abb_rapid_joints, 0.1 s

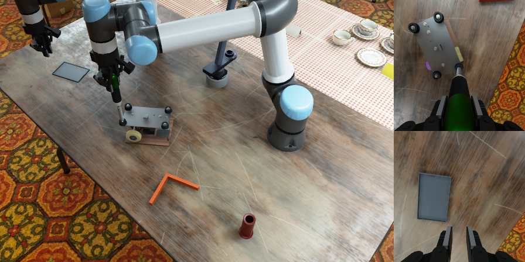R joints -30 -4 117 114 90 32, 502 -518 951, 0 0 -100, 88 47 0, 19. L joints 34 17 77 96 89 -40, 500 -44 1066, 2 -2 -100, 96 27 1, 31. Camera 925 739 1859, -46 -43 -78, -68 73 0
T_ROB_R: MoveAbsJ [-30.1,-3.7,117.3,114.1,89.8,31.9], vmax, fine, tool0;
T_ROB_R: g_MoveTo 18.9;
T_ROB_L: MoveAbsJ [34.2,17.2,76.6,95.7,89.5,-40.1], vmax, fine, tool0;
T_ROB_L: g_MoveTo 31.2;

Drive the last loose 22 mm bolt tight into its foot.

T_ROB_L: MoveAbsJ [34.2,17.4,76.1,94.7,89.6,-40.1], vmax, fine, tool0;
T_ROB_L: g_MoveTo 1.0;
